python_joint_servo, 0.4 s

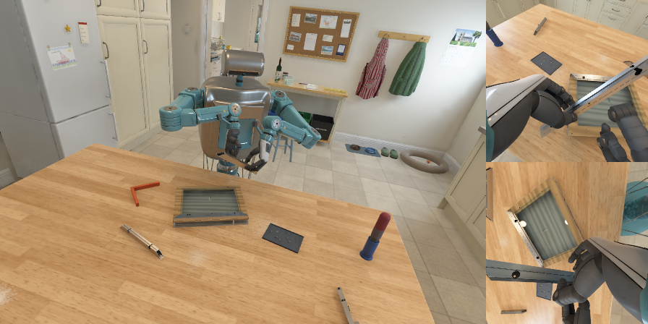R joints 99 27 -86 134 57 -102 -93, 469 -79 976, 93 17 -33, -29 -19 -94, 25, tips 16 19 107, 17 74 108, 6 44 74. L joints 75 24 -62 114 55 -87 114, 486 -27 939, -17 -67 -73, -86 -26 44, 8, tips 14 -33 124, 25 -55 125, 6 -58 126. Torso joints 230. Base. Camera 1419 -347 1501, -83 27 -48, 25 96 10
right.servo_j([1.727, 0.471, -1.502, 2.345, 0.992, -1.774, -1.615])
right.gripper.move(0.025)
right.move_thumb(0.016, 0.019, 0.107)
right.move_index(0.017, 0.074, 0.108)
right.move_middle(0.006, 0.044, 0.074)
left.servo_j([1.312, 0.412, -1.087, 1.989, 0.959, -1.510, 1.983])
left.gripper.move(0.008)
left.move_thumb(0.014, -0.033, 0.124)
left.move_index(0.025, -0.055, 0.125)
left.move_middle(0.006, -0.058, 0.126)
torso.move(0.230)
base.move(0.000, 0.000, 0.000)

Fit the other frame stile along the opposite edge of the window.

right.servo_j([1.835, 0.444, -1.648, 2.369, 0.983, -1.756, -1.783])
right.move_index(0.016, 0.074, 0.107)
right.move_middle(0.006, 0.044, 0.075)
left.servo_j([1.310, 0.412, -1.087, 1.988, 0.958, -1.508, 1.982])
left.gripper.move(0.000)
left.move_thumb(0.018, -0.053, 0.118)
left.move_index(0.021, -0.042, 0.120)
left.move_middle(0.006, -0.052, 0.123)
torso.move(0.231)
